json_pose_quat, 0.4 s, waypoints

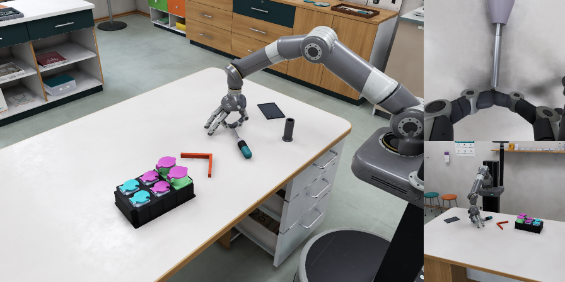R 736 91 19, 1 2 -100, 54 84 2, 0, tips 0 -11 158, 30 112 167, 0 6 160, -30 112 166. Base. Camera -129 1197 915, 55 -61 -57, -74 -67 1
{"arm": {"position": [0.736, 0.091, 0.019], "rotation": [0.000, -0.280, -0.960, -0.011], "gripper": 0.000, "thumb": [0.000, -0.011, 0.158], "index": [0.030, 0.112, 0.167], "middle": [0.000, 0.006, 0.160], "ring": [-0.030, 0.112, 0.166]}, "base": [0.000, 0.000, 0.000]}

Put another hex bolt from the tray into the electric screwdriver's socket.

{"arm": {"position": [0.731, 0.095, 0.019], "rotation": [-0.001, -0.298, -0.954, -0.007], "thumb": [0.000, -0.009, 0.155], "middle": [0.000, 0.005, 0.160], "ring": [-0.030, 0.111, 0.167]}}
